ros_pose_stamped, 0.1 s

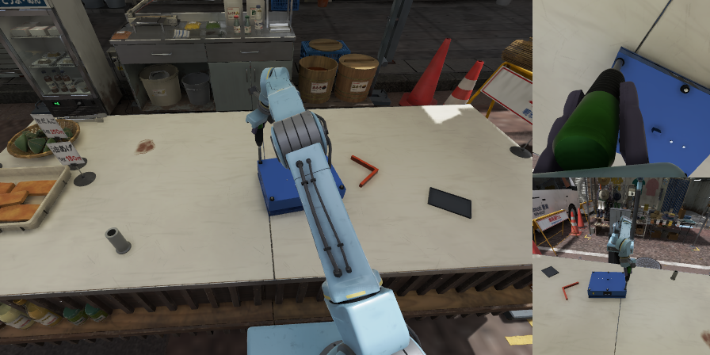R 794 154 257, 24 22 -94, 71 -70 2, 30. Base. Camera 21 180 789, 69 -4 -72, -6 -100 0
pose: {position: {x: 0.7940, y: 0.1542, z: 0.2566}, orientation: {x: -0.910, y: -0.380, z: -0.157, w: 0.057}}
gripper: {position: 0.0304}
base: {forward: 0.0000, left: 0.0000, turn_left: 0.000}

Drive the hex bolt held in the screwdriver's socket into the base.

pose: {position: {x: 0.7920, y: 0.1543, z: 0.2566}, orientation: {x: -0.910, y: -0.380, z: -0.156, w: 0.059}}
gripper: {position: 0.0001}
